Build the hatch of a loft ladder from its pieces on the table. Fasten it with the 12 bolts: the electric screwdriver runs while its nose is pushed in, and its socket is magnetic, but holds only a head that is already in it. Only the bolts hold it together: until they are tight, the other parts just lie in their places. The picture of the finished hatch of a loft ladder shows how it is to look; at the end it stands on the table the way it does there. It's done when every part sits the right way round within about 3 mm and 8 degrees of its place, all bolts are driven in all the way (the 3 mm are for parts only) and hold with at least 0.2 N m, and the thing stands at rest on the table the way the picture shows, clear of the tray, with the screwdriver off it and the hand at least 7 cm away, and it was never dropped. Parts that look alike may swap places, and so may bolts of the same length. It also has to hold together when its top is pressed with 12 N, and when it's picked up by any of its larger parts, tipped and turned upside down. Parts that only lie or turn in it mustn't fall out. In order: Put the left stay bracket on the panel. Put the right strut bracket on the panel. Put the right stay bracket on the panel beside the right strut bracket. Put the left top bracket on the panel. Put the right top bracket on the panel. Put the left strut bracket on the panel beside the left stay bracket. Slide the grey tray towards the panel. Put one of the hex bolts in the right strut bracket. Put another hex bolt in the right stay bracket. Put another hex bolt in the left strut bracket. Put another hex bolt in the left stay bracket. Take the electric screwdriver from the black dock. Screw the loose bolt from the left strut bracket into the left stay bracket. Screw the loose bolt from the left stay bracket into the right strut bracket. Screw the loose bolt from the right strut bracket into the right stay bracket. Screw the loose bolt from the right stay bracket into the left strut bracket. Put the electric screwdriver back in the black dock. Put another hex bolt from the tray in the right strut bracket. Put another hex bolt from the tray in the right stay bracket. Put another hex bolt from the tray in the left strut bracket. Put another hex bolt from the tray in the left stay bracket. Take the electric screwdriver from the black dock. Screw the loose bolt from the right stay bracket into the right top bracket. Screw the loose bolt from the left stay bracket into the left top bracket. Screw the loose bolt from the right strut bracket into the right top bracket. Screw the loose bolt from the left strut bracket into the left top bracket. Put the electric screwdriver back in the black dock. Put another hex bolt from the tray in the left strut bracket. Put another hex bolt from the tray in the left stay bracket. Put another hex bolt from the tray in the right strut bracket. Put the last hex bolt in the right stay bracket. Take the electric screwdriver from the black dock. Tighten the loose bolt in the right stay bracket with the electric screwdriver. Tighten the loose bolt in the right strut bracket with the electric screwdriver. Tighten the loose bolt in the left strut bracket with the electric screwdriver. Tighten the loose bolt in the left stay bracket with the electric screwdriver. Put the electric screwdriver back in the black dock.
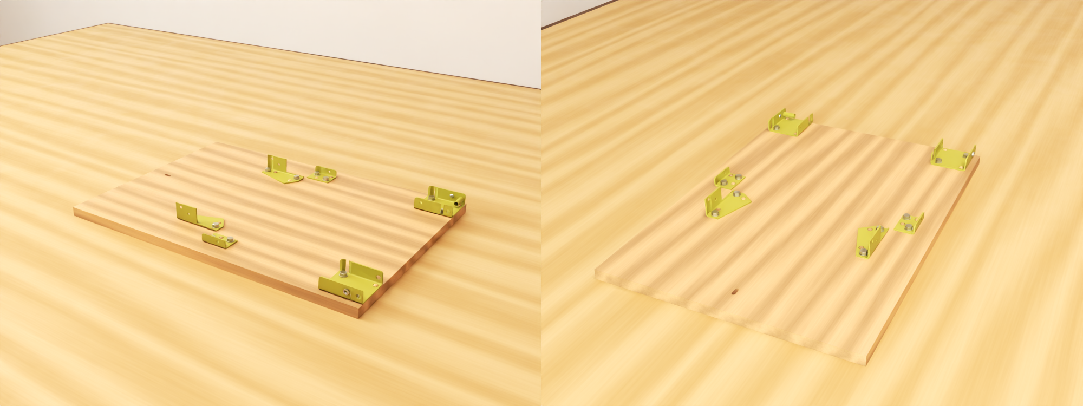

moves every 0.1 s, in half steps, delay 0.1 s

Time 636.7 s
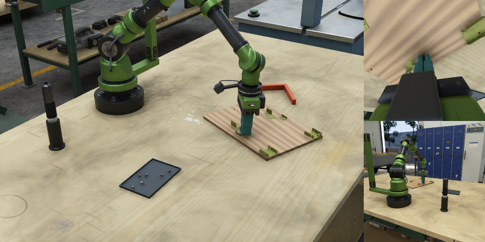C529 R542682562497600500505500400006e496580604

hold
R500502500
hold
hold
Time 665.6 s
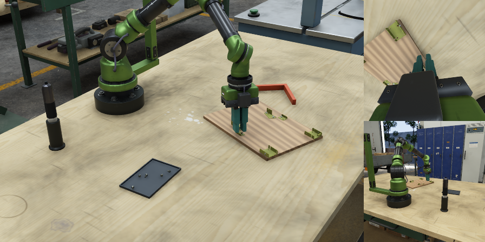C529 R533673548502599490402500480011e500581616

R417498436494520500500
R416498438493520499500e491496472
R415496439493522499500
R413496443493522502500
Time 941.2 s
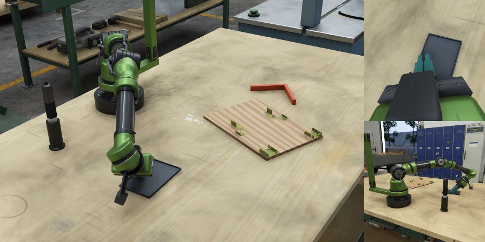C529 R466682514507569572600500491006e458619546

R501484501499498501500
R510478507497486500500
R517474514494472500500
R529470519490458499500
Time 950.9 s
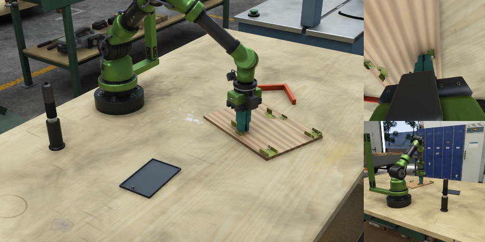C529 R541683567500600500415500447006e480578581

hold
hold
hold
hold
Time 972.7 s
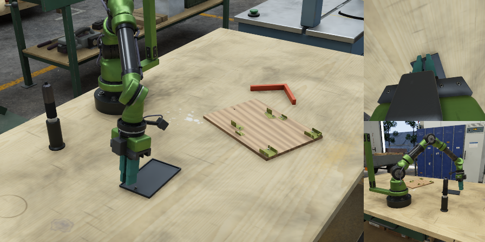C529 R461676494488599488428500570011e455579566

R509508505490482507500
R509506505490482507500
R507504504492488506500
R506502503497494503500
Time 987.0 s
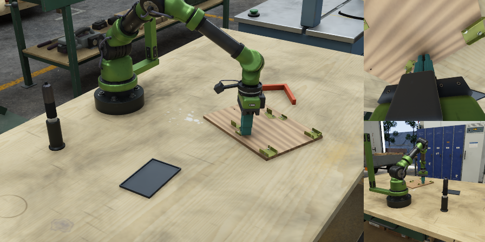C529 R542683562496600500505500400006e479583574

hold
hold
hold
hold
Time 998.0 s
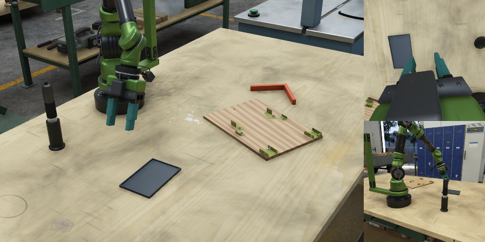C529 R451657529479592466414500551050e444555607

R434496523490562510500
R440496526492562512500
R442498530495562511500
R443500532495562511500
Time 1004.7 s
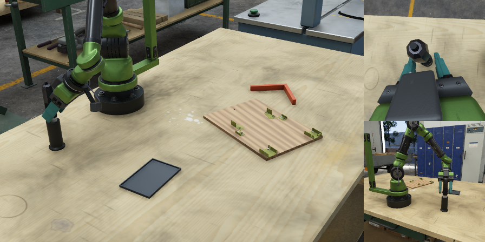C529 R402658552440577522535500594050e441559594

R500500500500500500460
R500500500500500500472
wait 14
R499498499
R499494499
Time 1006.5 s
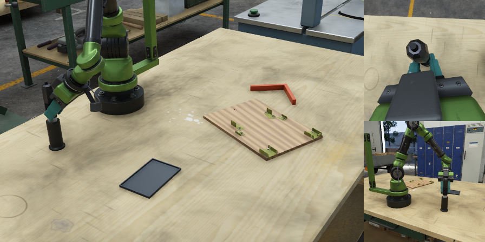C529 R402658553440577523535500594028e441559594

R500486500
R500476500
R500462500
R501450501
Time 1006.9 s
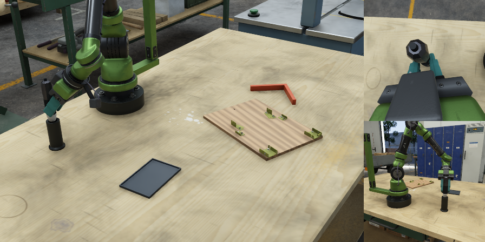C529 R402654553440577522535500594028e441558596

R500444500
R499442499
R500442500
R500444500
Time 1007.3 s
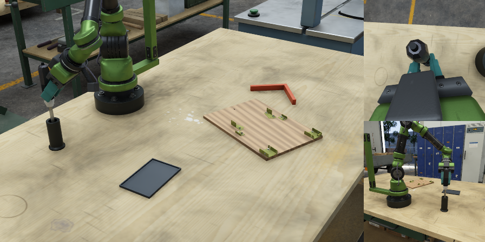C529 R402642553440577522535500594028e441556604

R499450499
R500460497
R500474500
R500486500
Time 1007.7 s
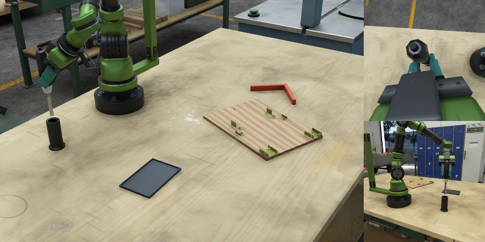C529 R402633552440577522535500594028e441555609

hold
hold
hold
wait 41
R503500497
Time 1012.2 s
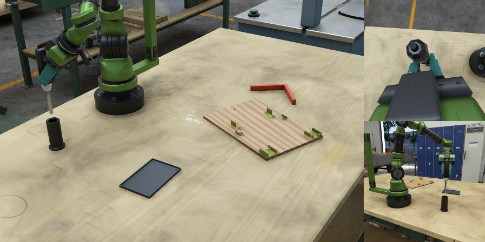C529 R402632552440577523535500594028e441555610

R512502490500496500500
R526504478499490499500
R546508463497484497500
R564512453497478494500
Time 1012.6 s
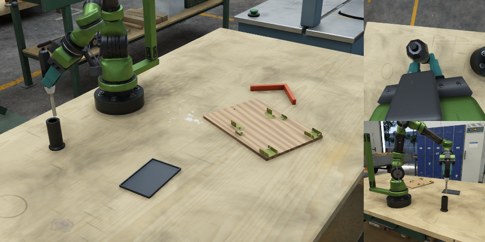C529 R406633549440578519530500595028e441555609

R576514451497476494500
R579514454497476494500
R579514456496476493500
R581514461496476493500
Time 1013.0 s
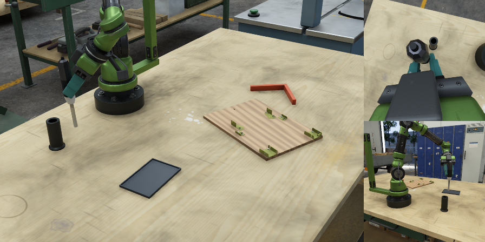C529 R423636538441580506513502599028e444556604

R585514468496476496500
R588514473496476496500
R591514476497476494500
R591514481497476494500e512506481
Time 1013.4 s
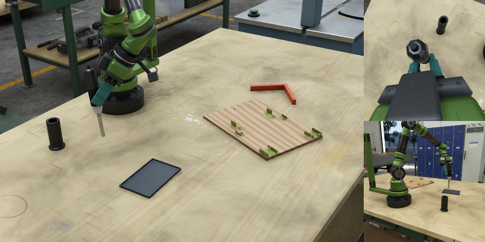C529 R441639531444583493495505600028e447557601

R592514490497476494500
R592512496497478494500
R595512501497478494500
R592512510497478497500
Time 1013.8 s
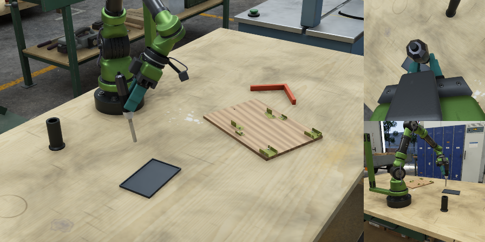C529 R462642529449584482478507597028e451558597

R588512523497480497500
R583510537497482497500
R579510547498482496500
R578510554498482496500
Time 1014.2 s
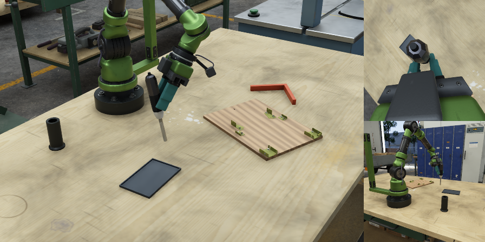C529 R481645535455585473463510593028e456559597

R578510557497482497500
R578510557497482497500
R581512551498480496500
R585512544498480496500
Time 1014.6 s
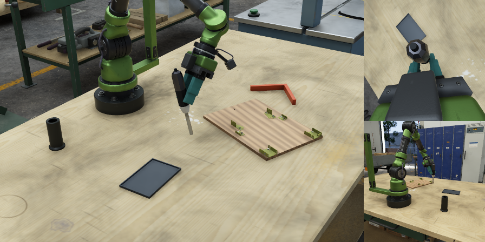C529 R499648548461586465451513586028e460560599

R589512537497478497500e536518485
R589514534497478497500
R587516535497478497500
R583514534497478497500
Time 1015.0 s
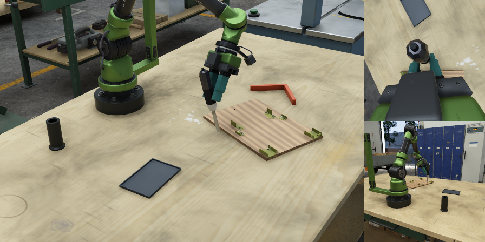C529 R518651556469586458438515577028e468563597

R569510529499482499500
R550508522499486499500
R529504513499492499500
R513500504
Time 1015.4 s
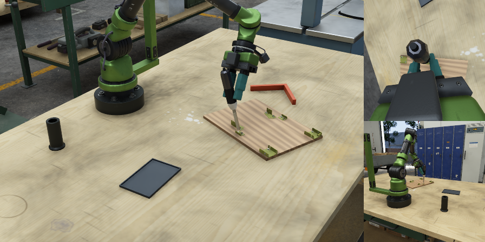C529 R531653562476585453429517568028e477567596

hold
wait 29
R500500500
R501502499
R504506498
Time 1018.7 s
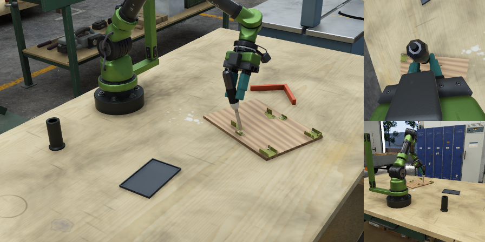C529 R532653562476585453429517568028e478568596

R504508498
R503508500
R501506501
R501504501
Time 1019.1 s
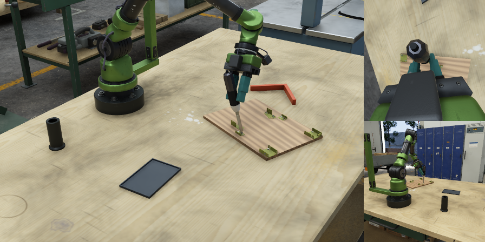C529 R533655561476585454429517568028e479569596

hold
R500502500
R500504500
hold
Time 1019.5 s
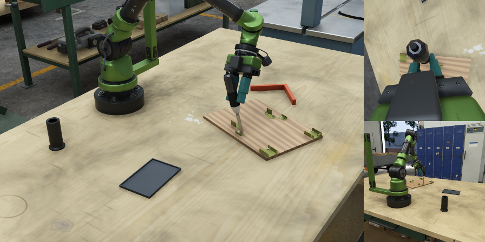C529 R533656562476585453429517568028e479569595

R499500499
R499500499
hold
R499500499
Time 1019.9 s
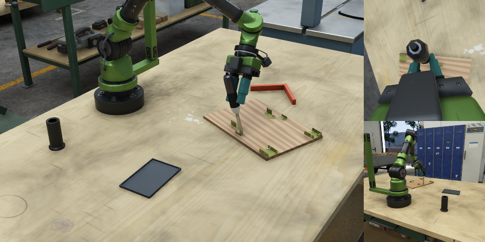C529 R533657561476585454429517568028e479569595

hold
hold
hold
hold
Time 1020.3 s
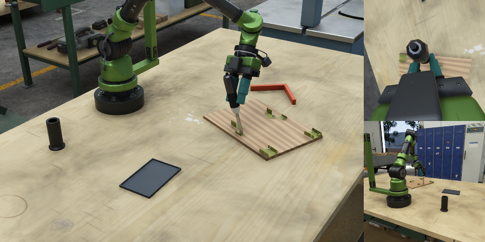C529 R533657561477586454429517568028e479569595

hold
hold
hold
hold
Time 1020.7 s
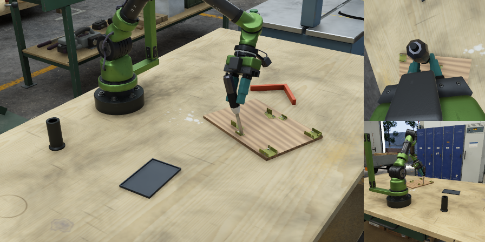C529 R533657561477586454429517568028e479569595

hold
hold
hold
R493504493504498496500
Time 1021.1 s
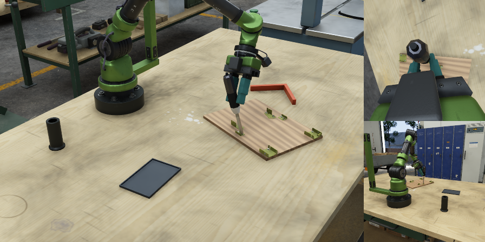C529 R533657561477586454429517568028e479569595

R484506485514496485500
R477510484515496478500
R474512490509498473500
R474512492506500473500
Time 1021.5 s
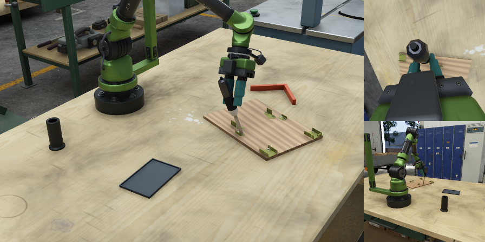C529 R530658559487591460429520568028e472566594

R477512495505500474500
R480510495505500480500
R486508495502500486500
R493504499
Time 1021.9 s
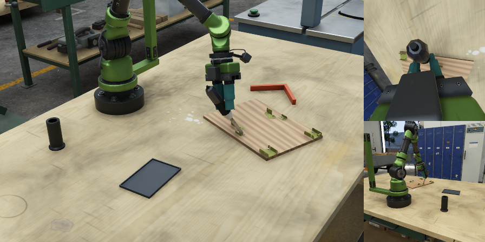C529 R525660558507593465434531569028e461561596

R500500500
R506496500497502509500
R511494500496500516500
R517490502494500521500e532518481
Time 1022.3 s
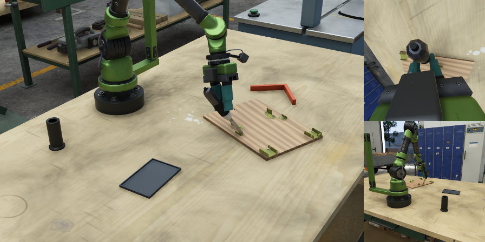C529 R525661558508593465435531569028e461561597

R523488505492502529500
R527488506491502533500
R529488508490500534500
R530490509490500534500
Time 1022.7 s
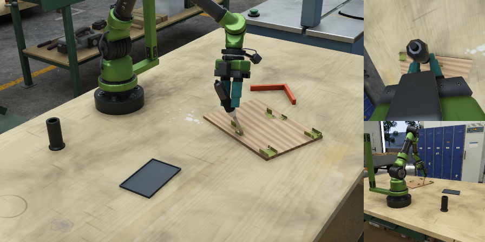C529 R530658559489592461430521568028e470565593

R533492509490500534500
R530494509491502533500
R527498506491502530500
R520498505494500521500
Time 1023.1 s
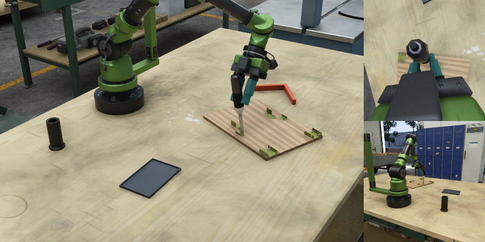C529 R537656561466583455427506568028e487575594

R511500502496500513500
R507500501499500507500
hold
hold
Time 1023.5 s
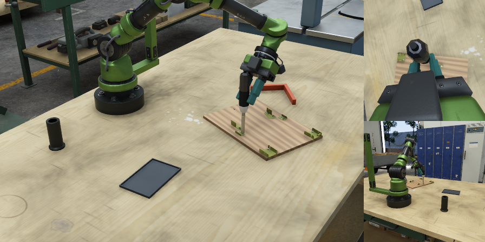C529 R540656562456577453427500568028e494581596

hold
hold
hold
hold
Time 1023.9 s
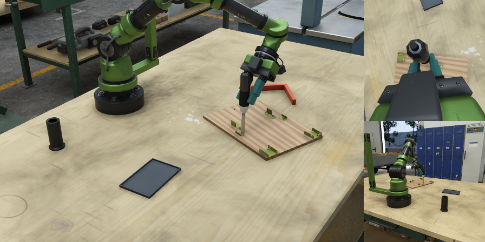C529 R540656562456577453427500568028e494581596

hold
hold
hold
hold
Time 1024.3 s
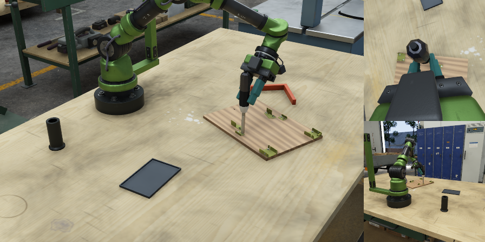C529 R540656562456577453427500568028e494581596

hold
hold
hold
hold
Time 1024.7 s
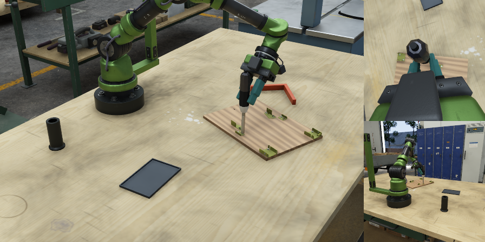C529 R540656562456577453427500568028e494581596

hold
hold
hold
hold
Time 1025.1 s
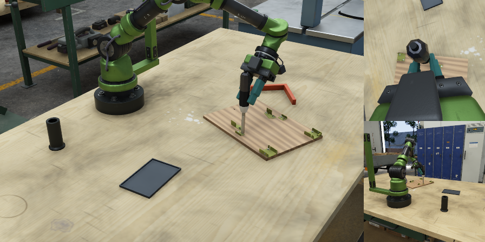C529 R540656562456577453427500568028e494581596

hold
hold
hold
hold
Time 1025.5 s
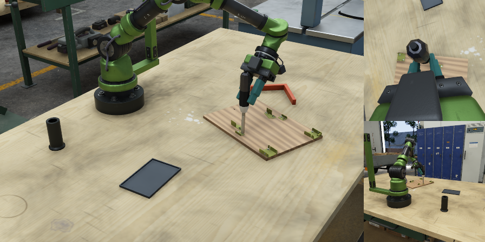C529 R540656562456577453427500568028e494581596

hold
hold
hold
hold
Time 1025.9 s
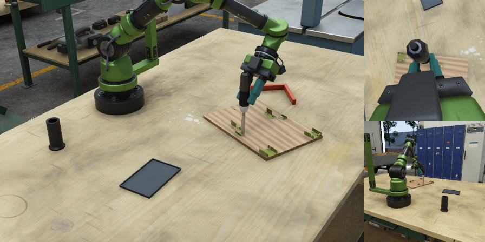C529 R540656562456577453427500568028e494581596

hold
hold
hold
hold
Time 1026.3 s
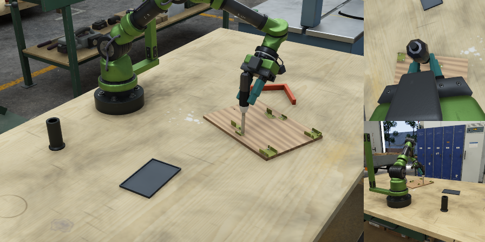C529 R540656562456577453427500568028e494581596

R500502500
hold
R500504500
R500506500
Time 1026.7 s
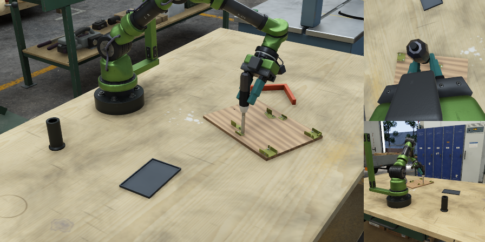C529 R540656562456577453427500568028e494581596

R500508500
R500508500
hold
R500506500
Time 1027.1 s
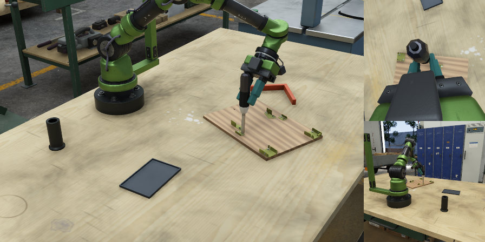C529 R540657562456576453427500568028e495581596

hold
R500506500
hold
R500506503
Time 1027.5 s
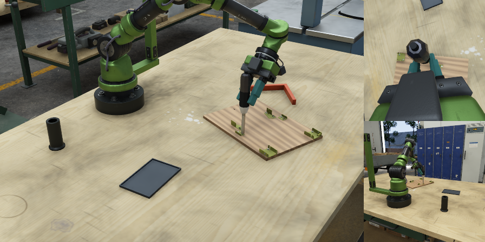C529 R540657562456576453427499568028e495581596

R499506501
hold
R499506499
hold
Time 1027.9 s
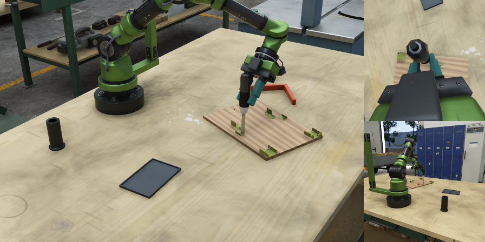C529 R540657562456576452426500568028e495581597

R499506499
R500506500500500500500
hold
R500506500
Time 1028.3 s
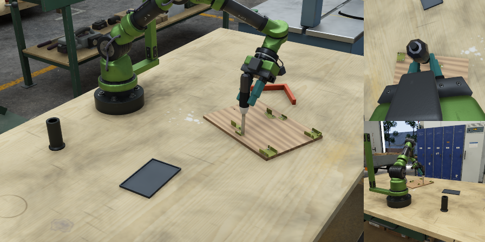C529 R540657562456576453426500568028e495581596

R500506500
hold
R499506501
hold
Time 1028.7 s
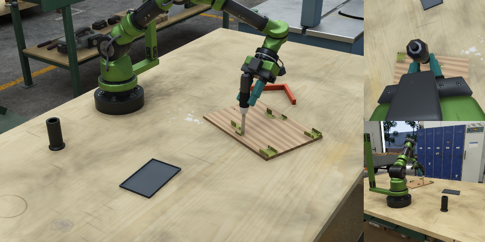C529 R540657562456576452426500568028e495582597

R497508500
R499508499
hold
R500506497
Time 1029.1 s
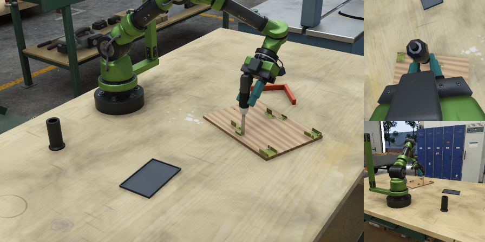C529 R540658562456576452426500568028e495581596

hold
R500506500
R500508500
hold
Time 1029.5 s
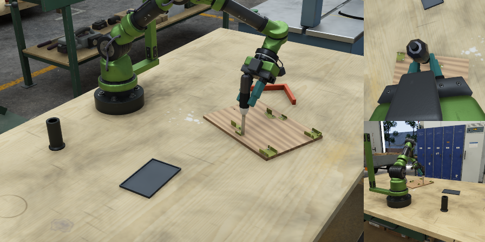C529 R540658562456576452426499567028e495582596

hold
R500508500
hold
hold
